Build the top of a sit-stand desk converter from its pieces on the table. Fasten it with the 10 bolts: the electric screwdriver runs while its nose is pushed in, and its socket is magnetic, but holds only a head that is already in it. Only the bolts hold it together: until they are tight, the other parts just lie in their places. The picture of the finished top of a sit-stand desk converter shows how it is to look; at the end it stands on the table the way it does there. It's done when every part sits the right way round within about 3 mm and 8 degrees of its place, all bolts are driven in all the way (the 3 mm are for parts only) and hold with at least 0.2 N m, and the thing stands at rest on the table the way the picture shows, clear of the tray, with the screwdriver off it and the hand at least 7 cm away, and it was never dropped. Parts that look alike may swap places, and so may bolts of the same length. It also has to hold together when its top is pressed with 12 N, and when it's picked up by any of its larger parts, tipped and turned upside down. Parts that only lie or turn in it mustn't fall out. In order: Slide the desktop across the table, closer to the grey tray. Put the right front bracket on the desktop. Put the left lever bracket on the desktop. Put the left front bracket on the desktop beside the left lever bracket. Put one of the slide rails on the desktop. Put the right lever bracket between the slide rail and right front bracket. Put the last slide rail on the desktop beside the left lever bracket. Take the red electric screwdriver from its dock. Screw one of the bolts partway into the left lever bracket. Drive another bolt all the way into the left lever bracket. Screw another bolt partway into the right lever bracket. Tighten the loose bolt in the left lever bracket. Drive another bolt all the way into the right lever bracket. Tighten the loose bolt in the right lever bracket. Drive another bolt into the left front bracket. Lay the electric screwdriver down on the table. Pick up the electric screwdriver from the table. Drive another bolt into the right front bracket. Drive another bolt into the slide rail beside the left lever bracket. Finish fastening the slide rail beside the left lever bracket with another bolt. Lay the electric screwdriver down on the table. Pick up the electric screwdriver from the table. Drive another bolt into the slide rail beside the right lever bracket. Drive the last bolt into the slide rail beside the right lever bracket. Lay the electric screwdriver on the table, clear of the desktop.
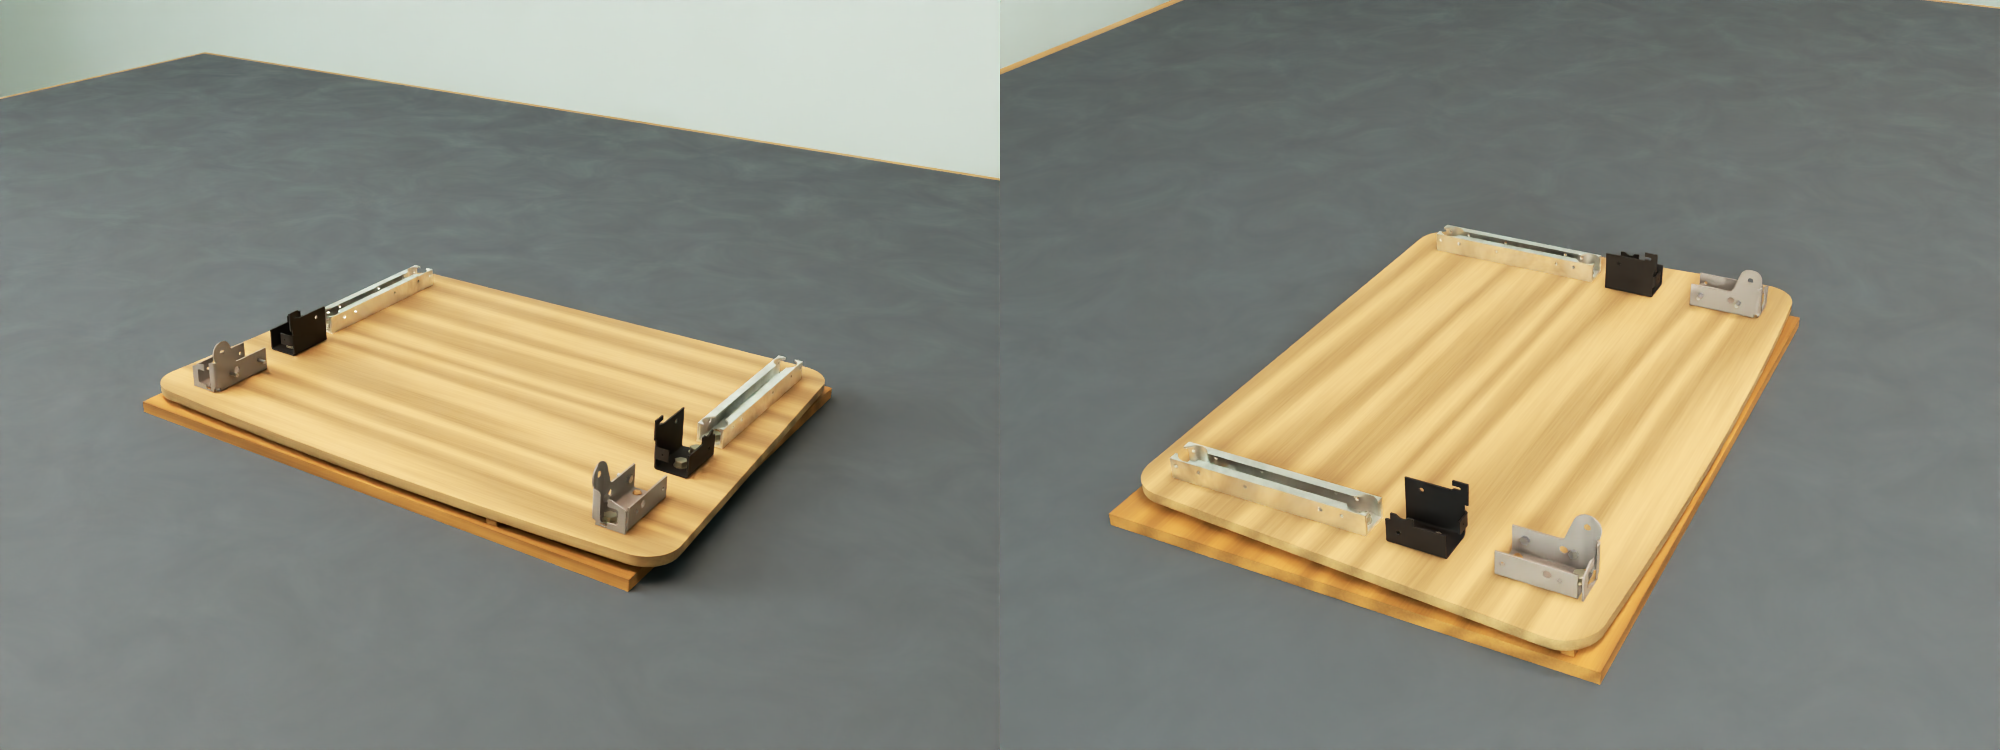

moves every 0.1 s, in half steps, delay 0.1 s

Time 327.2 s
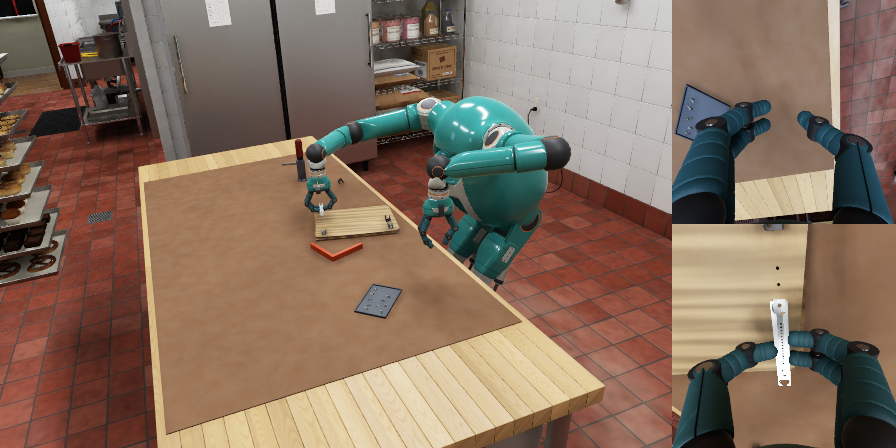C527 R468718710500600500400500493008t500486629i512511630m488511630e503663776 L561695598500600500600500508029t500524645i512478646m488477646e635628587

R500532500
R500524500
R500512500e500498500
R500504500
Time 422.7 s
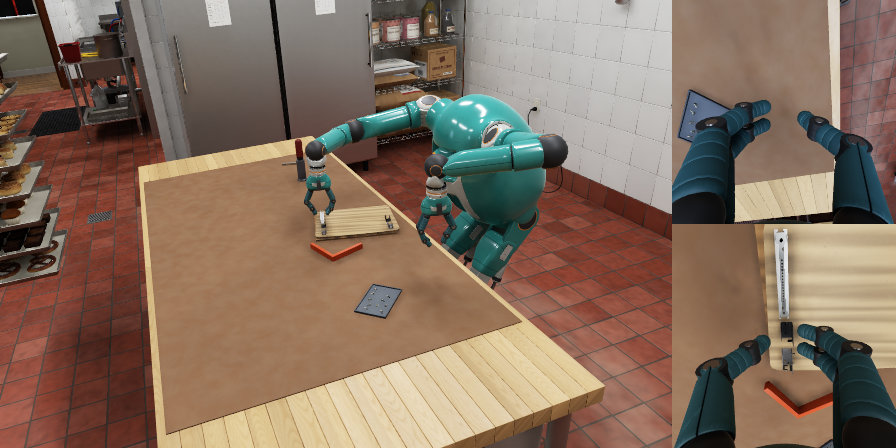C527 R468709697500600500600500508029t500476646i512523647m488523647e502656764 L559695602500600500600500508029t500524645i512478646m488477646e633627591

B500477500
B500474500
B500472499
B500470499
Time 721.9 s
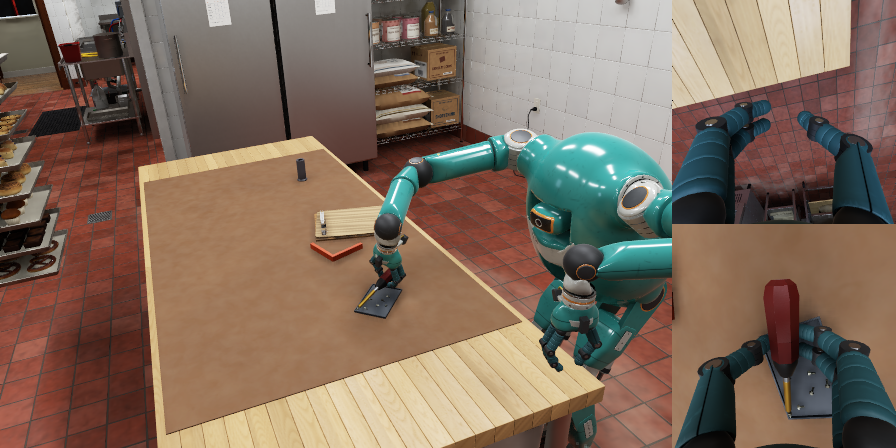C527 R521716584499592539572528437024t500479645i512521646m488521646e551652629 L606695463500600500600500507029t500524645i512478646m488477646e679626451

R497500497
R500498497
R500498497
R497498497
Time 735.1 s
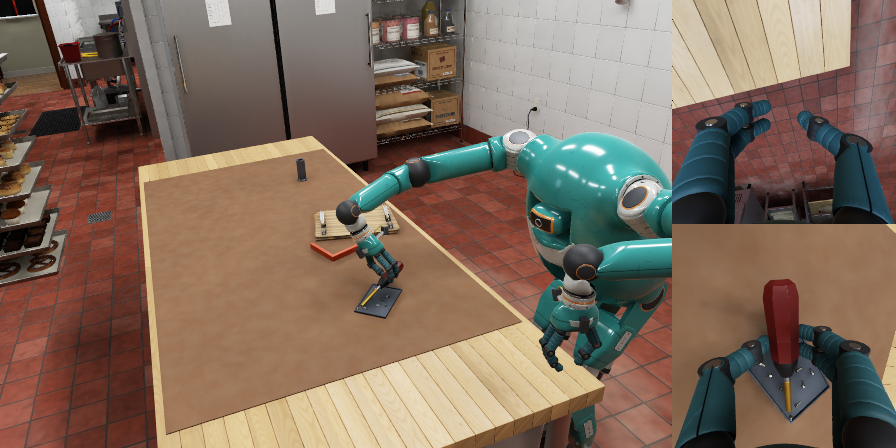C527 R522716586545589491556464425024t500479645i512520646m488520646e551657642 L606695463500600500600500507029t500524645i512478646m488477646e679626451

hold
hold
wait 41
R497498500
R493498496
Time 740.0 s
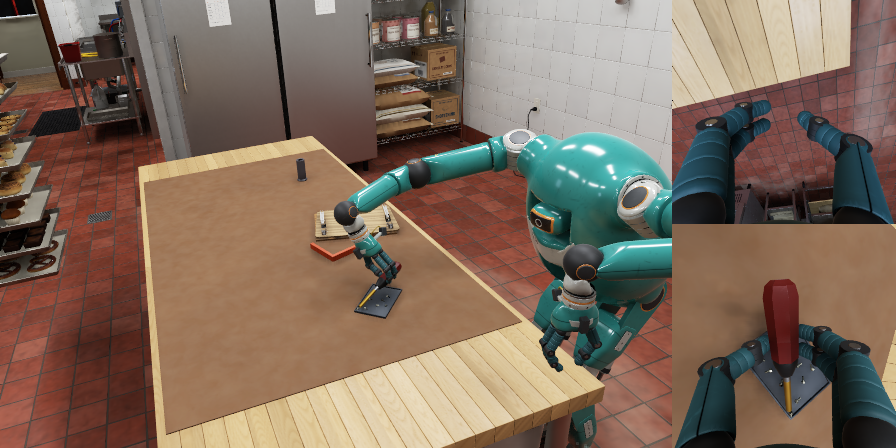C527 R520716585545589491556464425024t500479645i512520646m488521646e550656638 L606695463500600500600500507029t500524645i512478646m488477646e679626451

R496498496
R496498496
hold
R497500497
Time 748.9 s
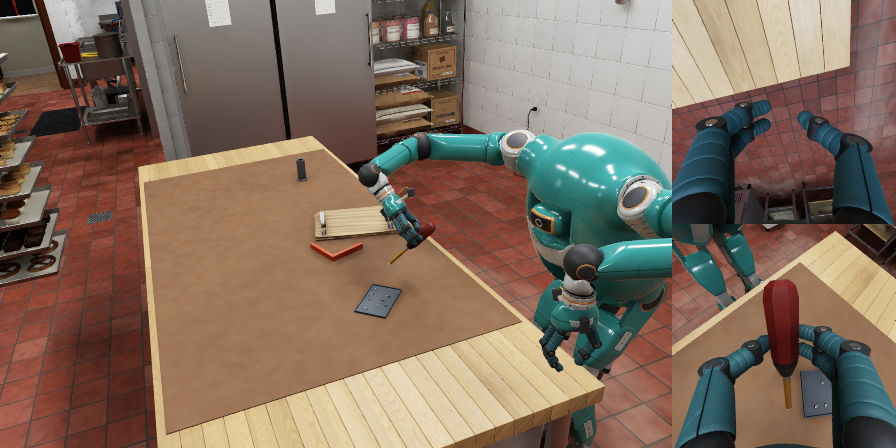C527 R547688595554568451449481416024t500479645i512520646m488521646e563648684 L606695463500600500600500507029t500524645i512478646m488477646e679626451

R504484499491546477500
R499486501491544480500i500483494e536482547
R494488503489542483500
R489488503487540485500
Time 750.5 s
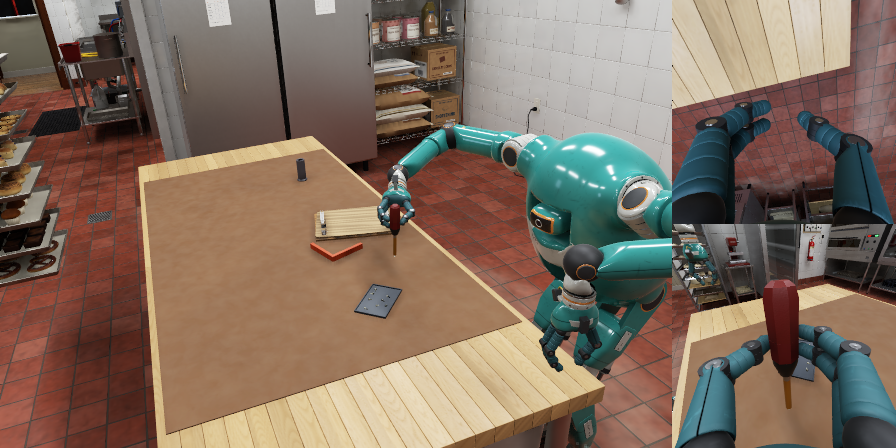C527 R528680608480521404402498520024t500479645i512520646m488521646e596657714 L606695463500600500600500507029t500524645i512478646m488477646e679626451

R465498550483532503500t500522490e554572511
R468500555484532504500e555572507
R472498562486532503500e559568503
R479500572487532504500
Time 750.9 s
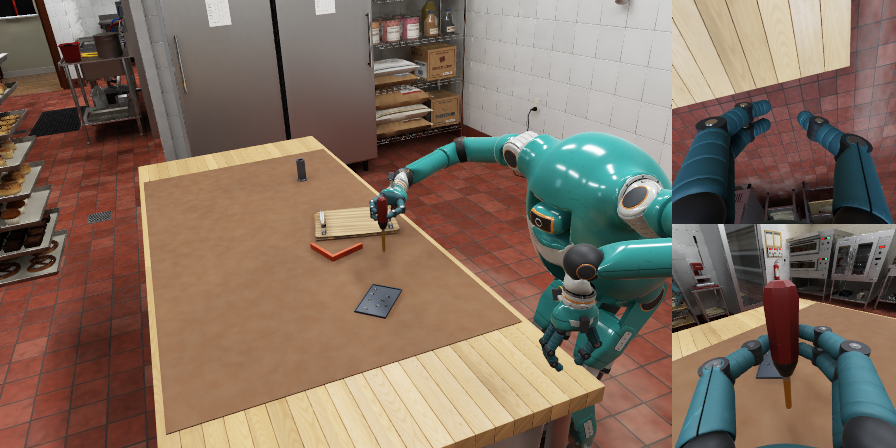C527 R520680620457509410410500543024t500479645i512520646m488521646e608672715 L606695463500600500600500507029t500524645i512478646m488477646e679626451

R492496582490532504500e574552502
R508502592494530503500e585548502
R515500599497530500500
R519498600499528501500
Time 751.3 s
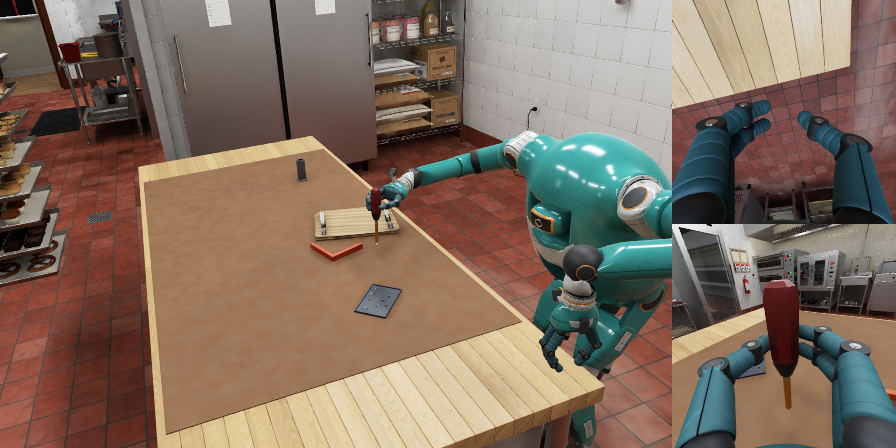C527 R519679639437502422422501563024t500479645i512520646m488521646e626680717 L606695463500600500600500507029t500524645i512478646m488477646e679626451

R522500600499526501500
R522500600500526500500
R522500597500526500500
R519498592500526500500
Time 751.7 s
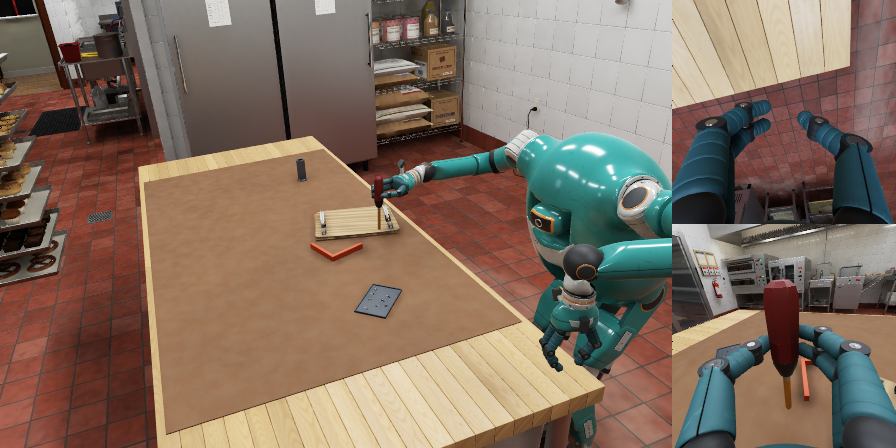C527 R523679662423502437437501577024t500479645i512520646m488521646e643681717 L606695463500600500600500507029t500524645i512478646m488477646e679626451

R517498590500524500500
R517500588500524500500
R517502585500524500500
R517500582500522500500
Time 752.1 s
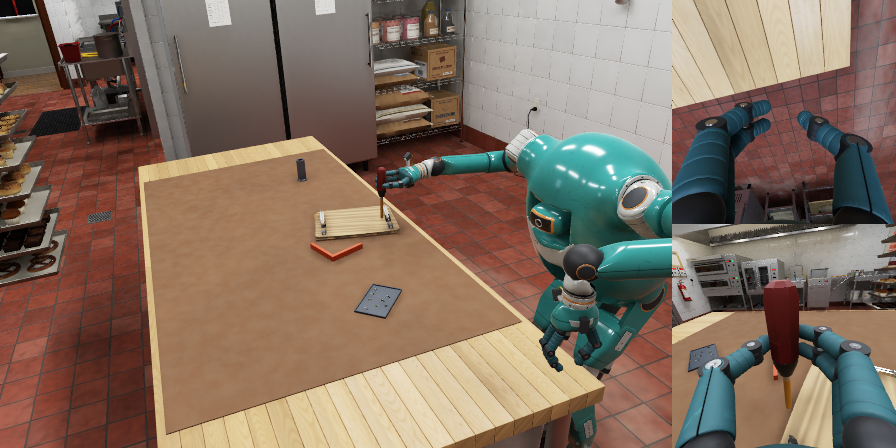C527 R527679682412502452452501588024t500479645i512520646m488521646e654680715 L606695463500600500600500507029t500524645i512478646m488477646e679626451

R516500575499520501500
R513502564499518501500
R509506545500514500500
R506512525
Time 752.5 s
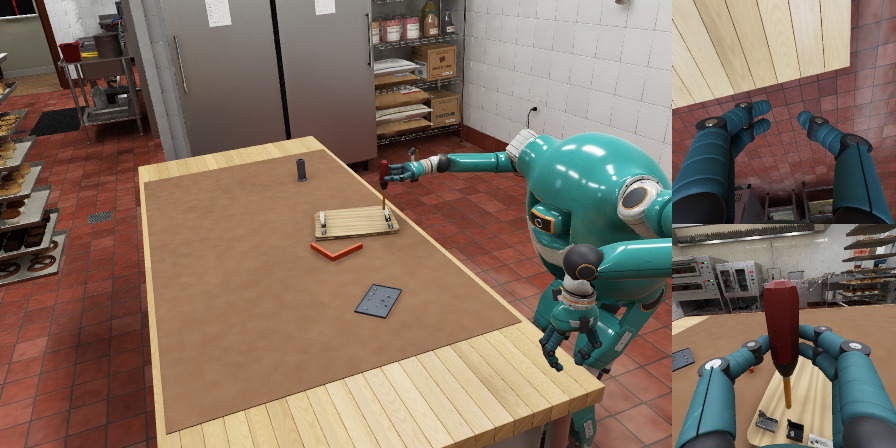C527 R530680697406502465465502594024t500479645i512521646m488521646e660681713 L606695463500600500600500507029t500524645i512478646m488477646e679626451

R503512508500502500500
R499506501
hold
hold
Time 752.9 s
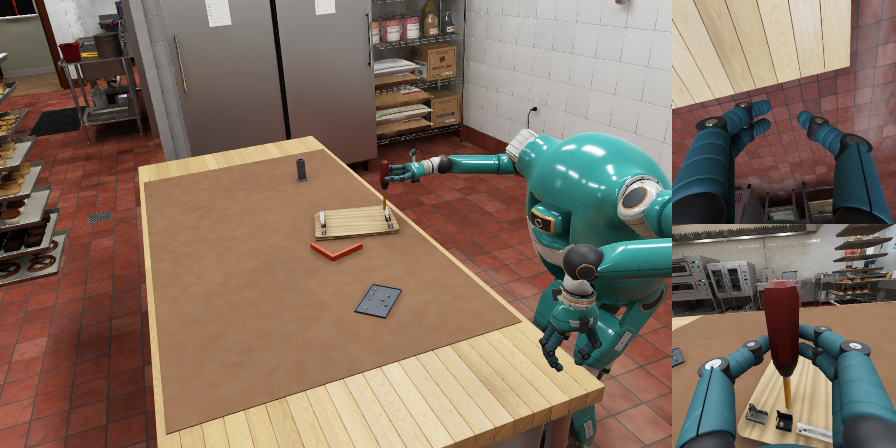C527 R530682700406502467467502594024t500479645i512520646m488521646e660683712 L606695463500600500600500507029t500524645i512478646m488477646e679626451

hold
hold
hold
hold
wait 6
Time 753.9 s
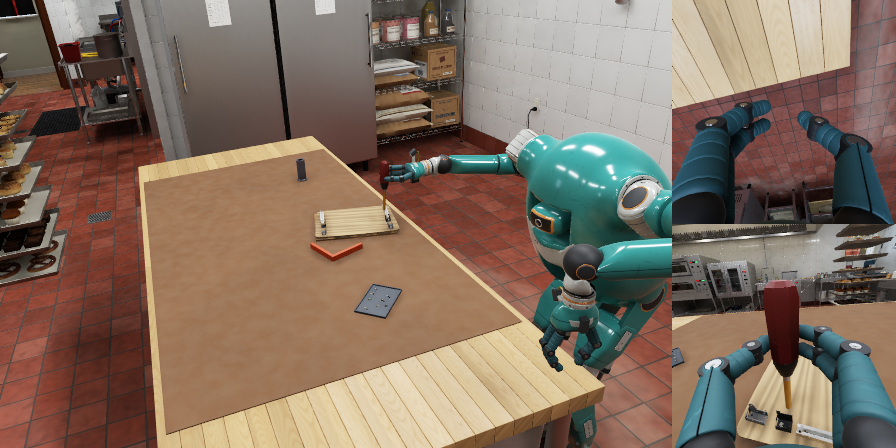C527 R530682700406502467467502594024t500479645i512520646m488521646e660683712 L606695463500600500600500507029t500524645i512478646m488477646e679626451

hold
hold
hold
hold
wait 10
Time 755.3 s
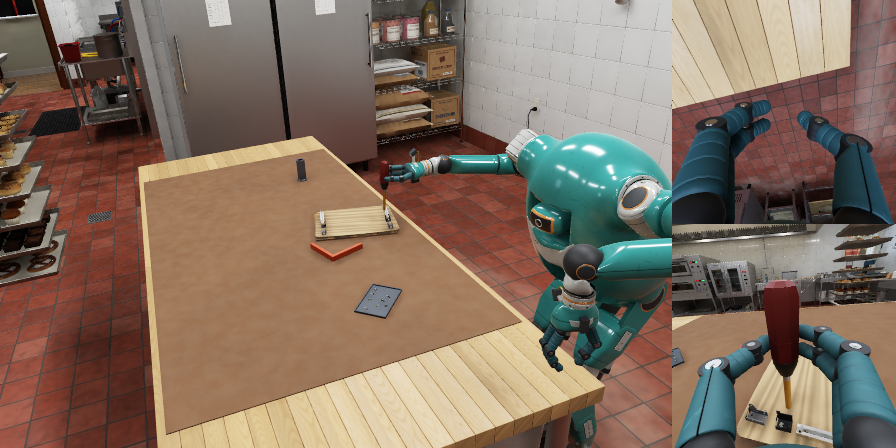C527 R530682700406502467467502594024t500479645i512520646m488521646e660683712 L606695463500600500600500507029t500524645i512478646m488477646e679626451

hold
hold
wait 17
R506500500501500499500
R510502501503500497500
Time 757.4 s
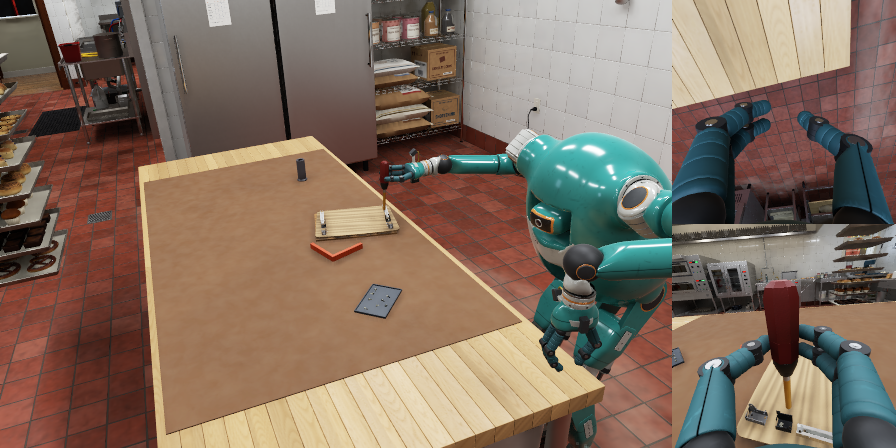C527 R530682700406502467467502594024t500479645i512520646m488521646e661683712 L606695463500600500600500507029t500524645i512478646m488477646e679626451

R511508503503500497500
R508518503501500496500e508496500
R504524501
R501522499
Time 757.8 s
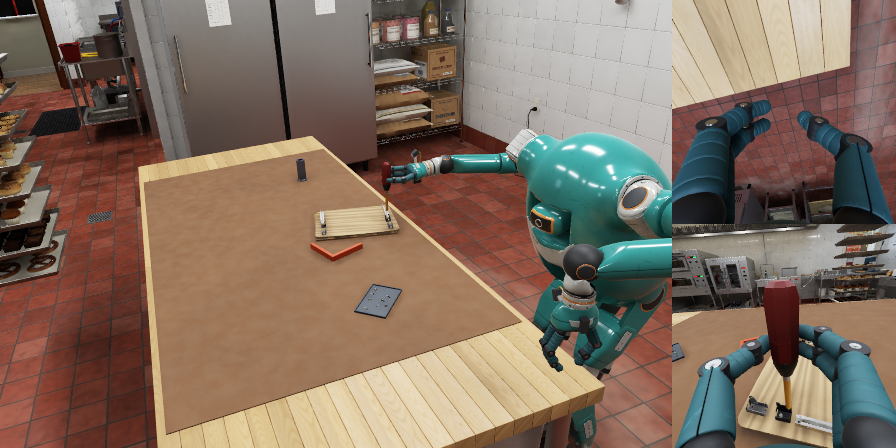C527 R532685700406505467467501594024t500479645i512520646m488521646e662682712 L606695463500600500600500507029t500524645i512478646m488477646e679626451

R500518500
R500512500
R500506500
hold
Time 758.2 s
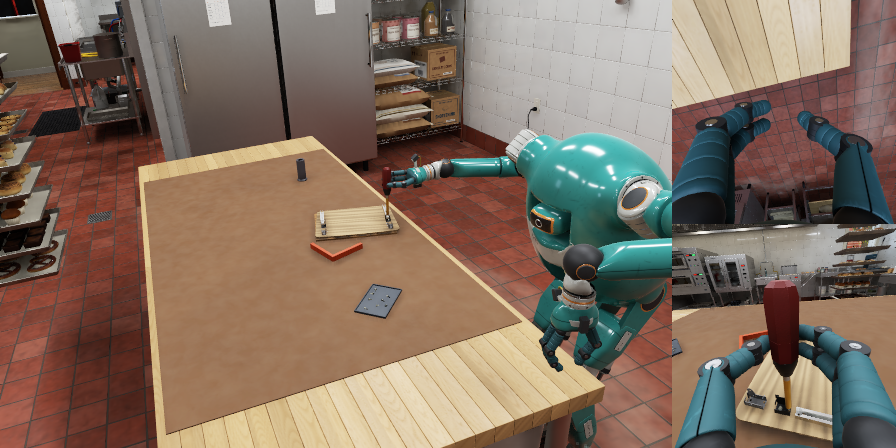C527 R532689700406505467467501594024t500479645i512520646m488521646e662685711 L606695463500600500600500507029t500524645i512478646m488477646e679626451

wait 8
Rm500482493
hold
hold
hold
hold
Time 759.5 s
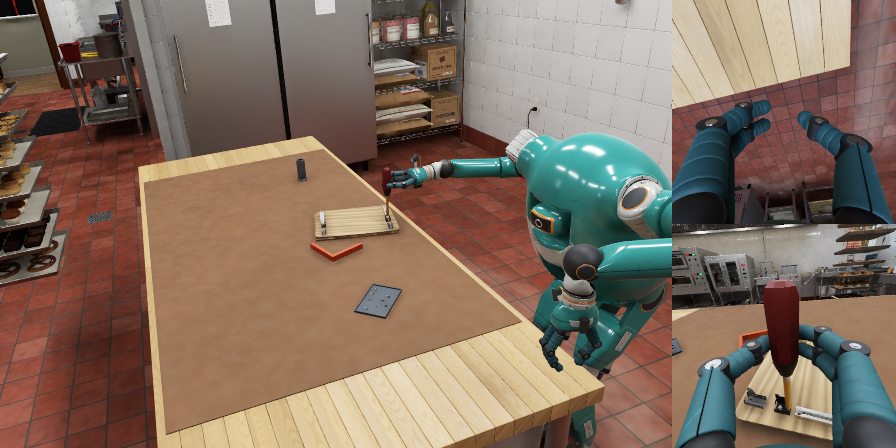C527 R532689700406505467467501594024t500479645i512520646m488521646e662685711 L606695463500600500600500507029t500524645i512478646m488477646e679626451

hold
Ri500484494
hold
hold
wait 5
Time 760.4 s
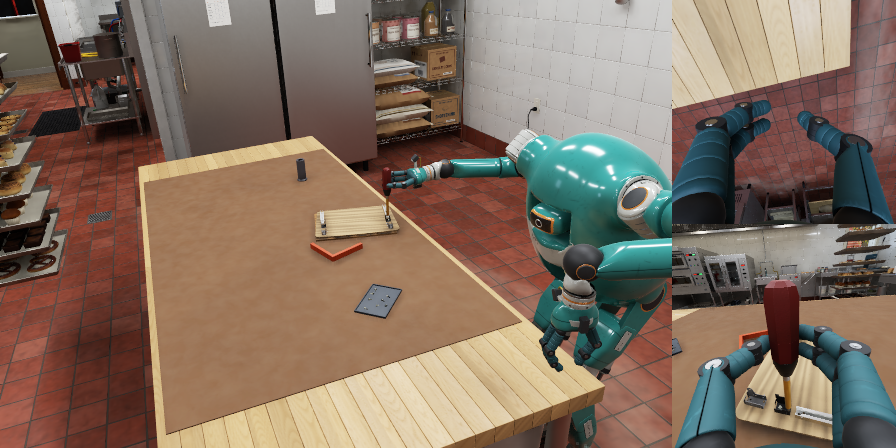C527 R532689700406505467467501594024t500479645i512521646m488521646e662685711 L606695463500600500600500507029t500524645i512478646m488477646e679626451

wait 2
R500500500
R501502501
hold
R500502500
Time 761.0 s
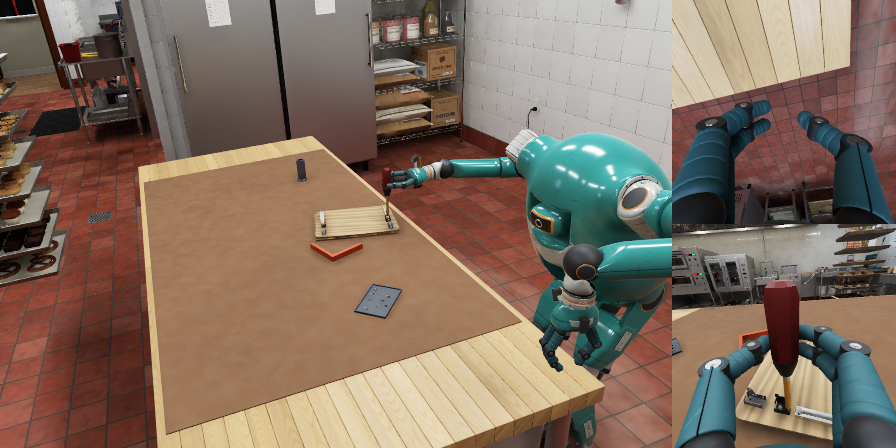C527 R533689700406505467467501594024t500479645i512521646m488521646e662685710 L606695463500600500600500507029t500524645i512478646m488477646e679626451

hold
R501502499
R501502499
R500504500
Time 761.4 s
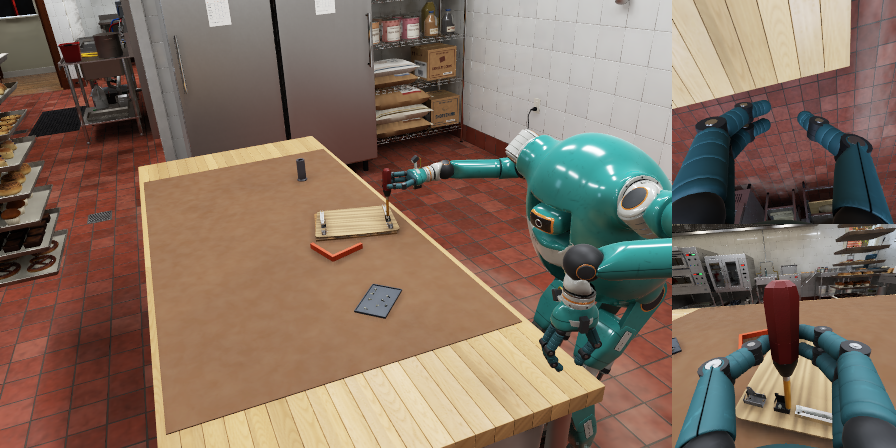C527 R533690700406505467467501594024t500479645i512521646m488521646e662686710 L606695463500600500600500507029t500524645i512478646m488477646e679626451

hold
R500502500
hold
R500498500
hold
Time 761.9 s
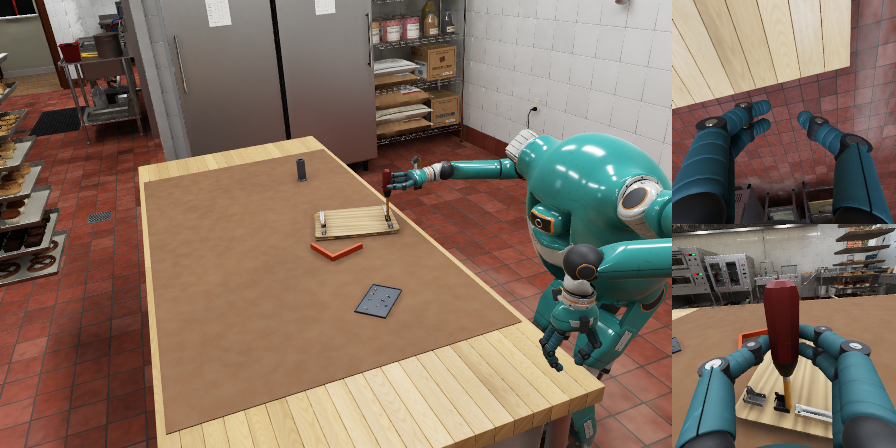C527 R532690700406505467467501594024t500479645i512521646m488521646e662686710 L606695463500600500600500507029t500524645i512478646m488477646e679626451

hold
hold
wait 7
R500496500
R500494500
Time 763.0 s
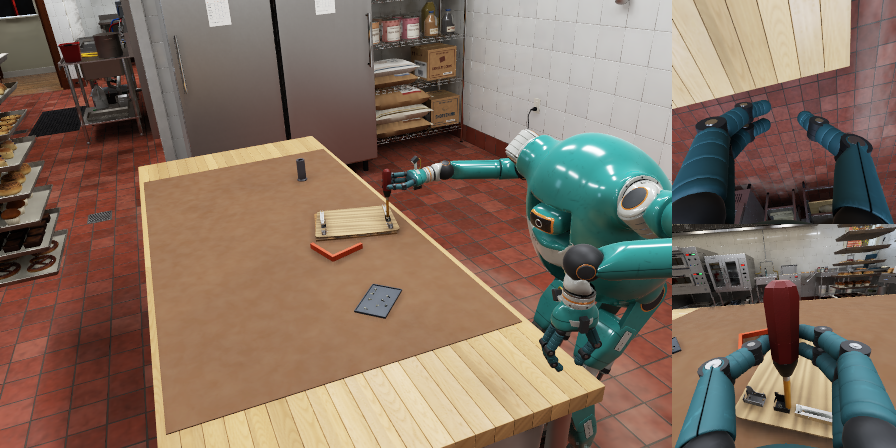C527 R532690700406505467467501594024t500479645i512521646m488521646e662686710 L606695463500600500600500507029t500524645i512478646m488477646e679626451

hold
R500500500
hold
R500502500
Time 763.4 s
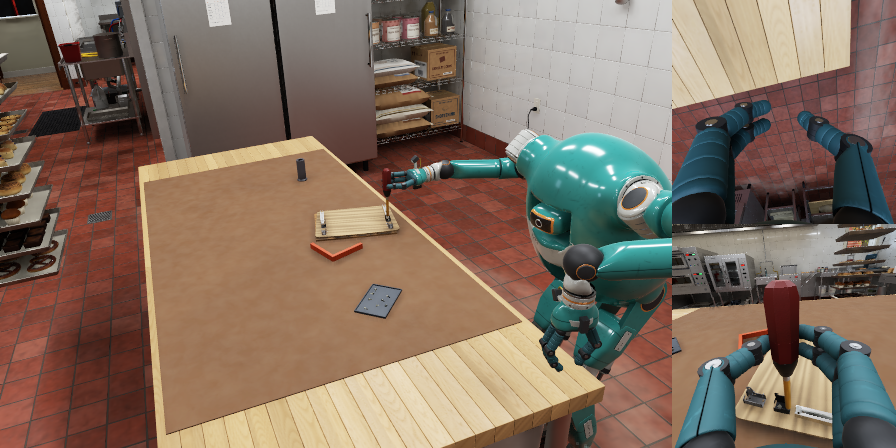C527 R532690700406505467467501594024t500479645i512521646m488521646e662686710 L606695463500600500600500507029t500524645i512478646m488477646e679626451

R500502500
R500504500
hold
R501502499
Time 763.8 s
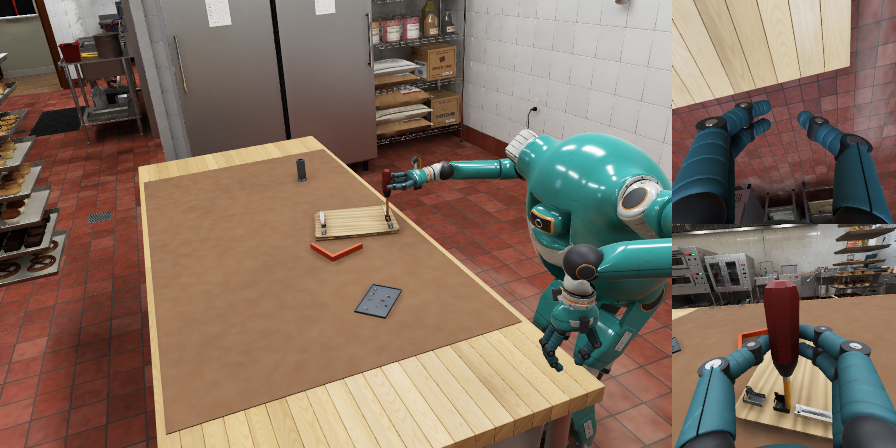C527 R532691700406505467467501594024t500479645i512521646m488521646e662686710 L606695463500600500600500507029t500524645i512478646m488477646e679626451

R501502499
R500502500
R500502500
R500502500
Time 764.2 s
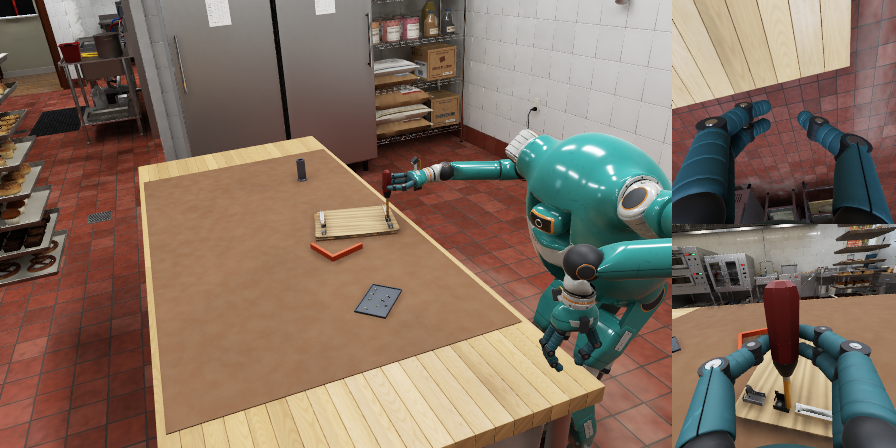C527 R532691700406505467467501594024t500479645i512521646m488521646e662687710 L606695463500600500600500507029t500524645i512478646m488477646e679626451

R500502500
R500504500
R500500500
Ri500484495
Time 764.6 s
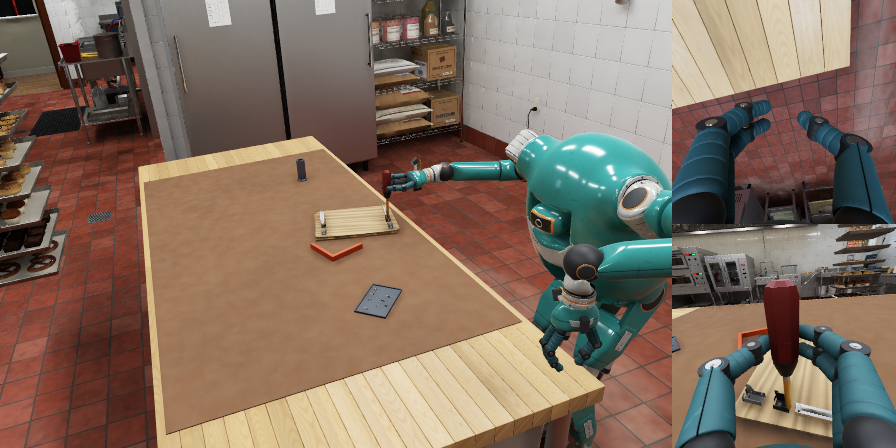C527 R532691700406505467467501594024t500479645i512521646m488521646e662687709 L606695463500600500600500507029t500524645i512478646m488477646e679626451

hold
hold
hold
Ri500483494
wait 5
R500502500
R500504500
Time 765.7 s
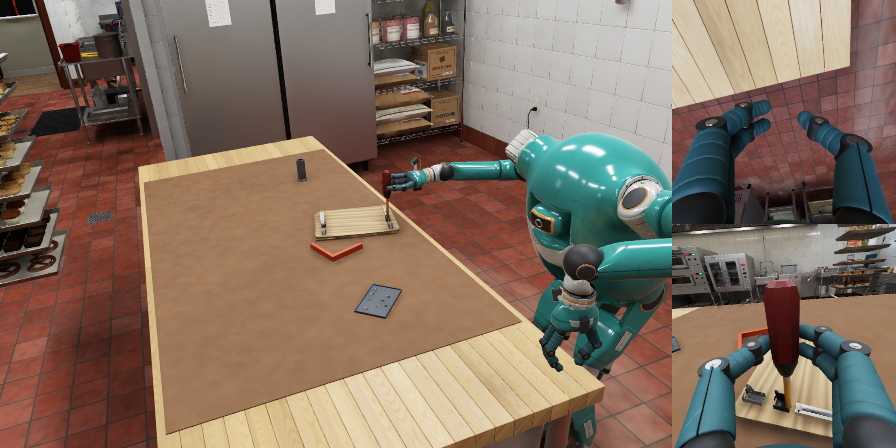C527 R532691700406505467467501594024t500480645i512521646m488521646e662687709 L606695463500600500600500507029t500524645i512478646m488477646e679626451

R500506500
R500508500
R500510500
hold
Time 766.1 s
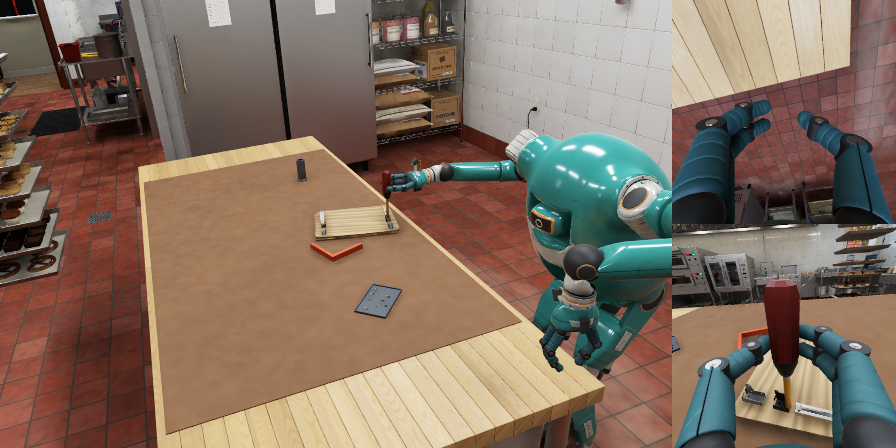C527 R532692700406505467467501594024t500480645i512521646m488521646e661688709 L606695463500600500600500507029t500524645i512478646m488477646e679626451

R501508501
R501508501
hold
R500508500
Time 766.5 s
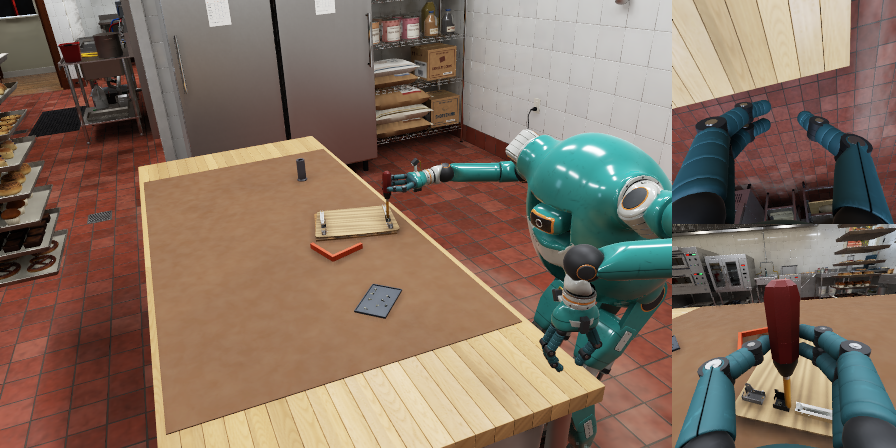C527 R532692700406505467467501594024t500480645i512521646m488521646e661688709 L606695463500600500600500507029t500524645i512478646m488477646e679626451

hold
hold
hold
hold
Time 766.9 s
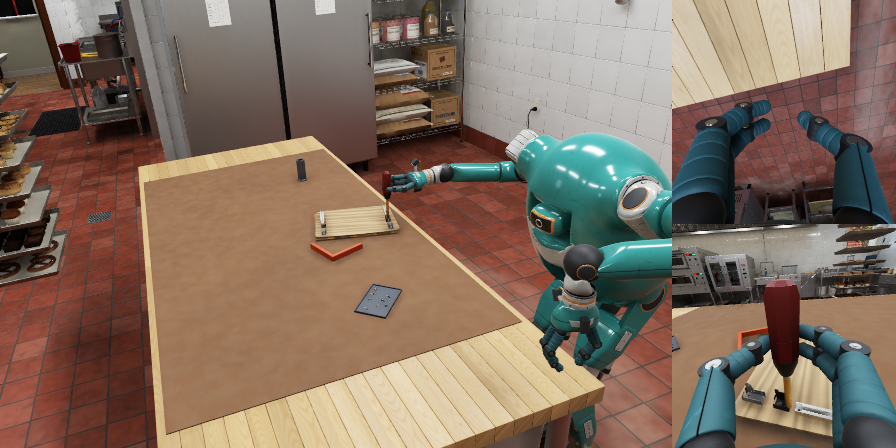C527 R532692700406505467467501594024t500480645i512521646m488521646e661689709 L606695463500600500600500507029t500524645i512478646m488477646e679626451

R501508501
hold
hold
R499506501
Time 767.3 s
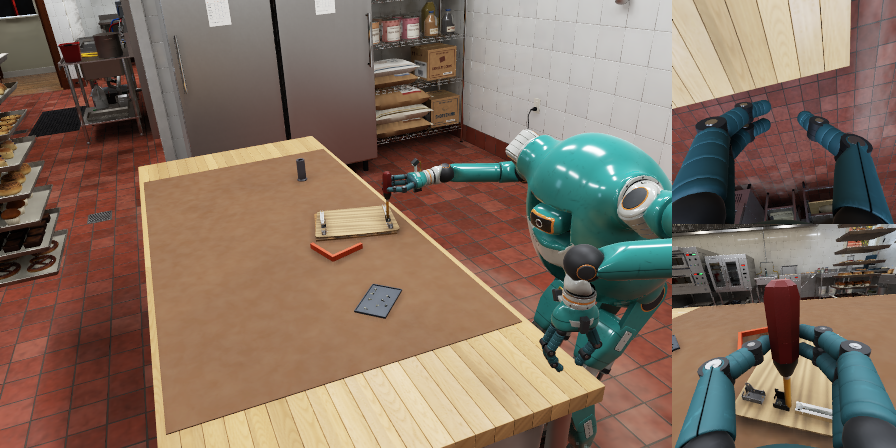C527 R532693700406505467467501594024t500480645i512521646m488521646e662689708 L606695463500600500600500507029t500524645i512478646m488477646e679626451

R499504501
R500500500
R501498501t500521491
R501498501
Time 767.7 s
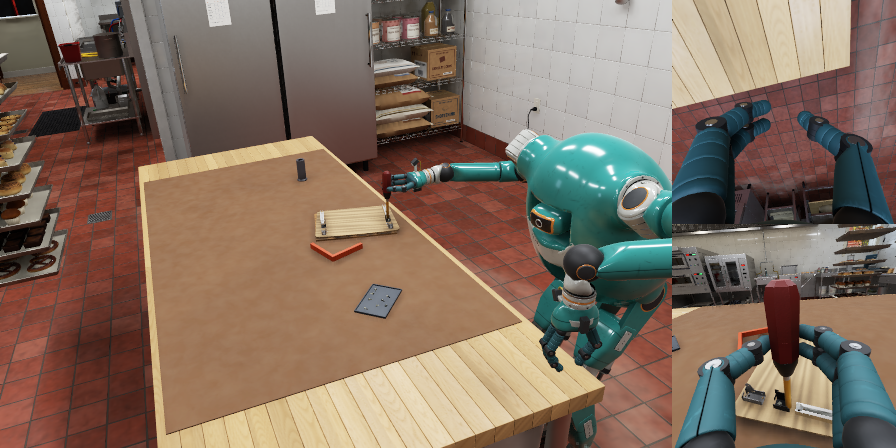C527 R532692700406505467467501594024t500480645i512521646m488521646e662688709 L606695463500600500600500507029t500524645i512478646m488477646e679626451

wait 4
R500500500
hold
hold
Rt500522490i500482494m500481492
R500502500t500526487i500479492m500477490
R500504500t500527487
R500506500
R500508500i500478492
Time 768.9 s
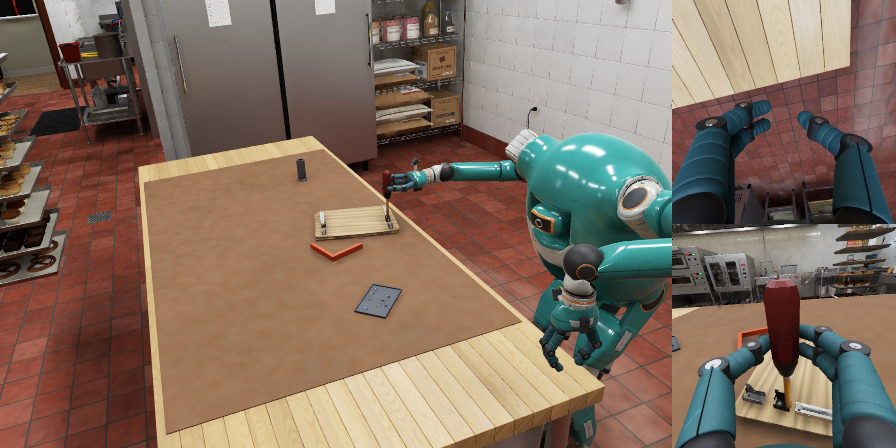C527 R532692700406505467467501594024t500480645i512521646m488521646e662688709 L606695463500600500600500507029t500524645i512478646m488477646e679626451

hold
hold
R501506501
hold
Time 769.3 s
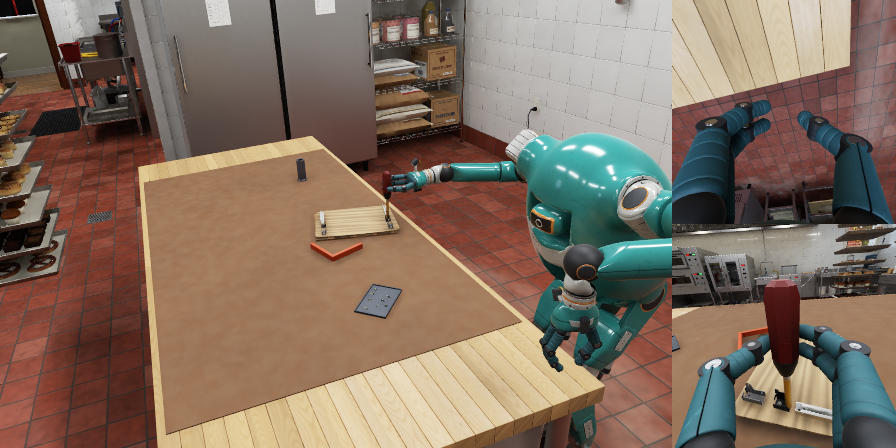C527 R532692700406505467467501594024t500480645i512521646m488521646e662688709 L606695463500600500600500507029t500524645i512478646m488477646e679626451

R499506501
hold
R500506500
hold
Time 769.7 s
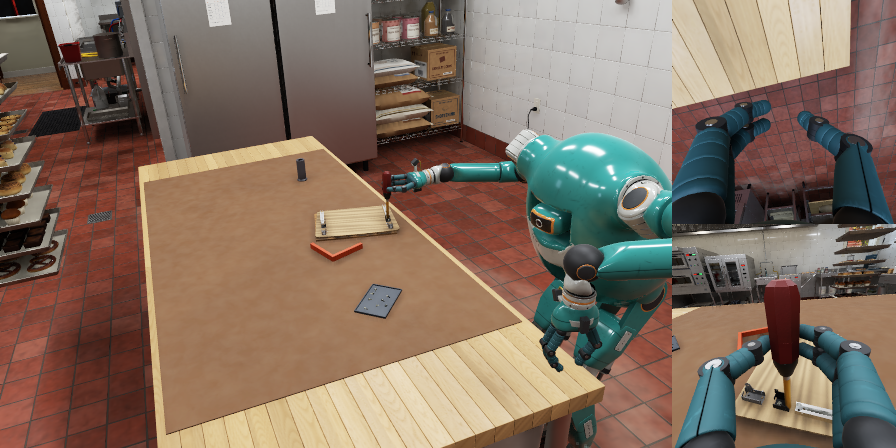C527 R532692700406505467467501594024t500480645i512521646m488521646e661689709 L606695463500600500600500507029t500524645i512478646m488477646e679626451

R500506500
hold
R500508500
hold
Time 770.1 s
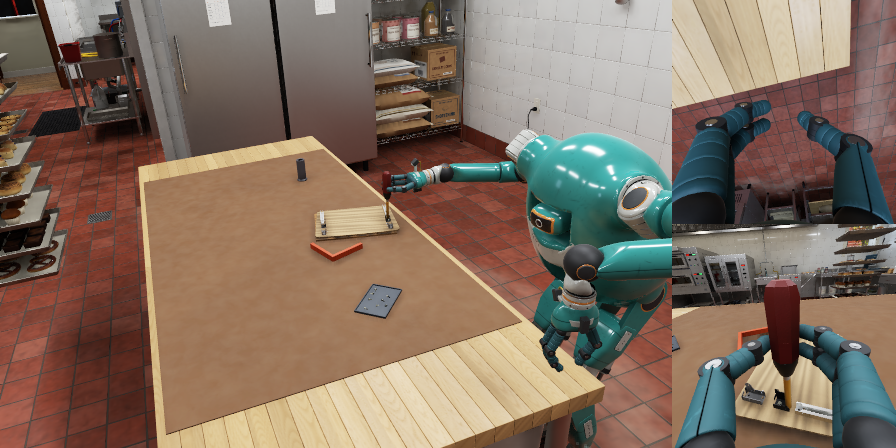C527 R532693700406505467467501594024t500480645i512521646m488521646e661689708 L606695463500600500600500507029t500524645i512478646m488477646e679626451

hold
hold
hold
hold
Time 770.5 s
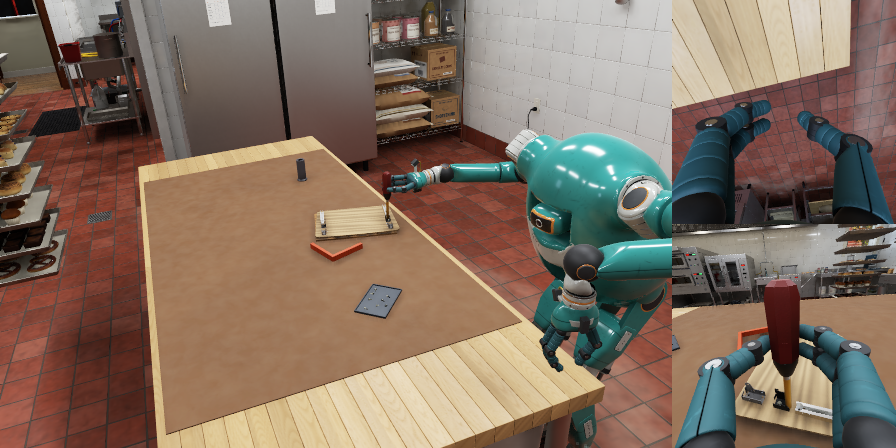C527 R532693700406505467467501594024t500480645i512521646m488521646e661689708 L606695463500600500600500507029t500524645i512478646m488477646e679626451

R501506501
R501508501
hold
hold
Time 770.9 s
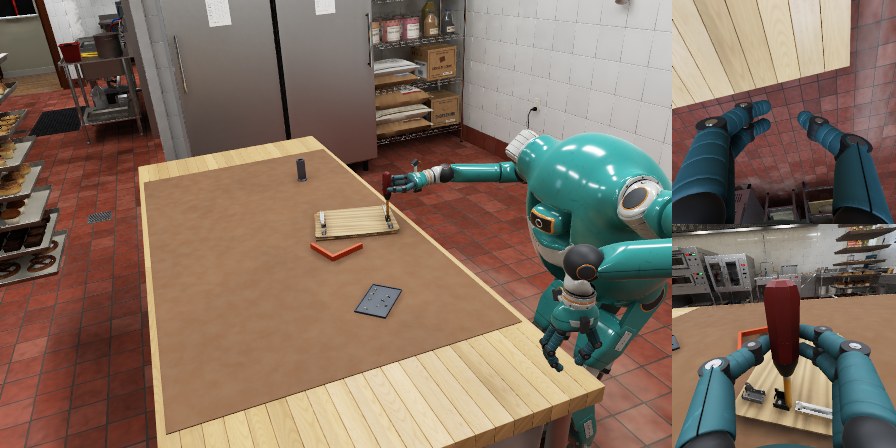C527 R532693700406505467467501594024t500480645i512521646m488521646e661689708 L606695463500600500600500507029t500524645i512478646m488477646e679626451

Ri500477491m500475490
Rt500522491i500474489m500472488
Rt500524490m500474489
R501508501t500525488i500476490
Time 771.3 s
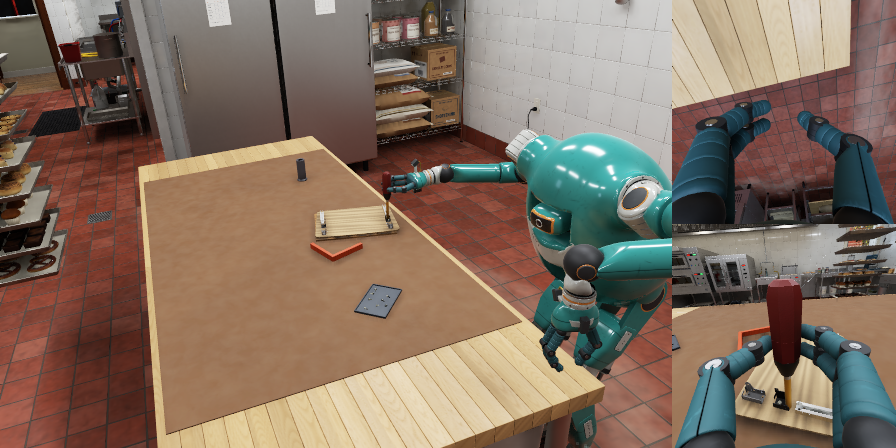C527 R532693700406505467467501594024t500480644i512521646m488521646e661689708 L606695463500600500600500507029t500524645i512478646m488477646e679626451

Ri500478491m500476490
R500510500t500527487m500477490
hold
R501510501
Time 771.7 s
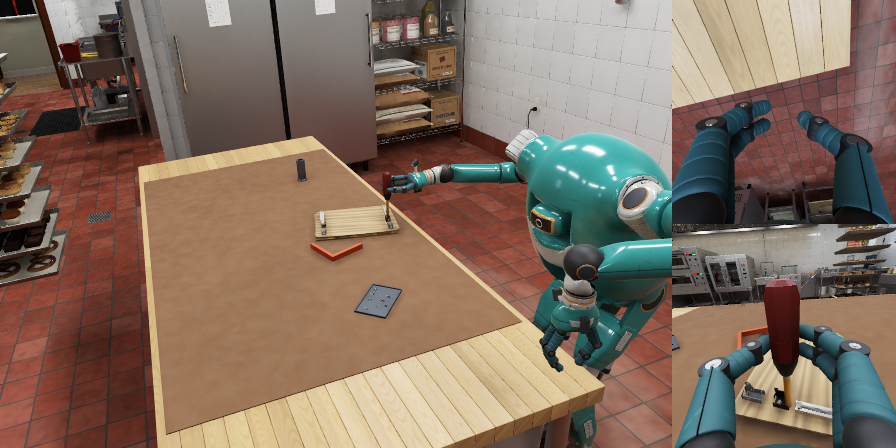C527 R532693700406505467467501594024t500480645i512521646m488521646e661690708 L606695463500600500600500507029t500524645i512478646m488477646e679626451

R501510501
hold
hold
hold
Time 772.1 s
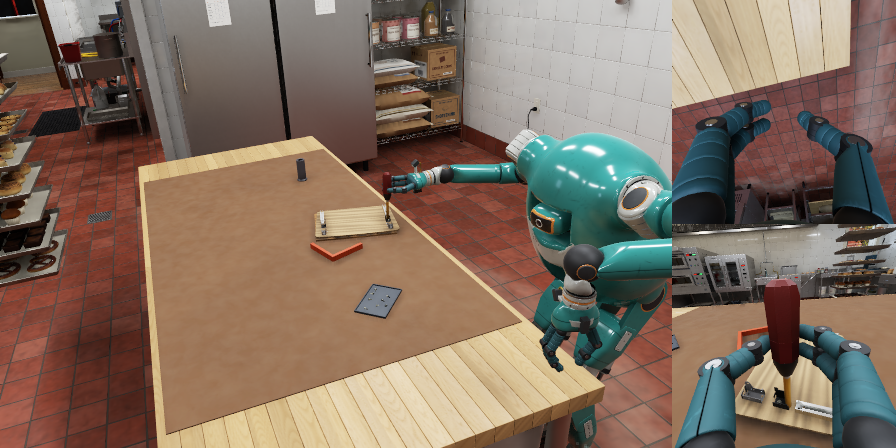C527 R532693700406505467467501594024t500480645i512521646m488521646e661690708 L606695463500600500600500507029t500524645i512478646m488477646e679626451

hold
hold
hold
hold
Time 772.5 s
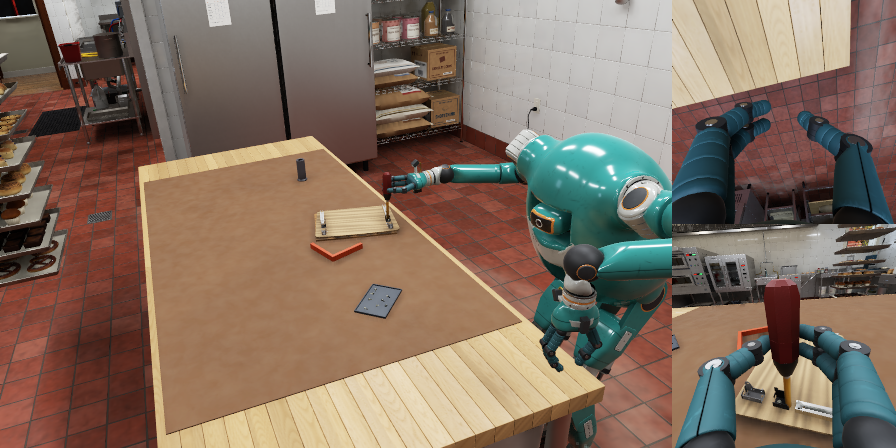C527 R532693700406505467467501594024t500480645i512521646m488521646e661690708 L606695463500600500600500507029t500524645i512478646m488477646e679626451

hold
hold
hold
hold
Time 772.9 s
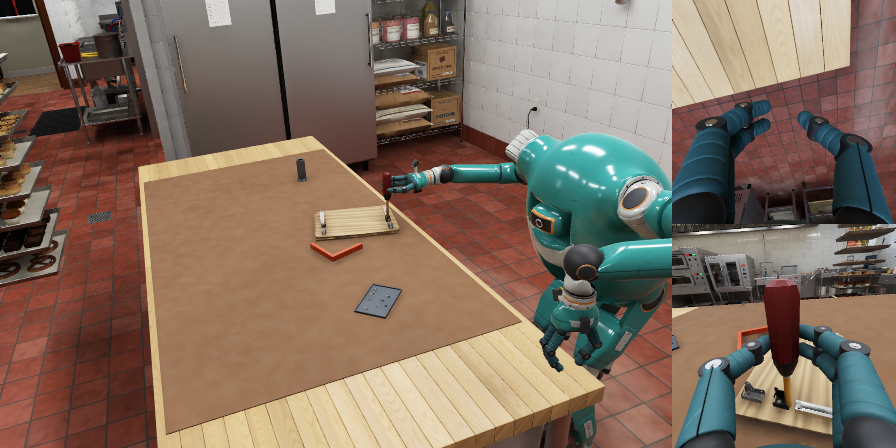C527 R532693700406505467467501594024t500480645i512521646m488521646e661690708 L606695463500600500600500507029t500524645i512478646m488477646e679626451

R500508500t500525489i500479492m500478491
R501504501501498499500t500524490i500480493m500479492
R501500501501496499500t500523490i500481493
R500496503499494499500m500480492
